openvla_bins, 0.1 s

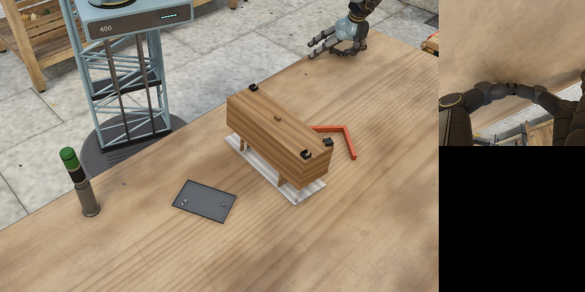R 465 -354 1573, -4 51 86, -100 -8 0, 11, tips 0 -19 158, 30 116 164, 0 16 160, -30 116 163. Base. Camera 1638, 0 -71 -71

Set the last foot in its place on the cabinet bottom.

128 126 126 128 128 128 14 128 128 128 128 128 128 128 128 128 128 128 128 128 128 128
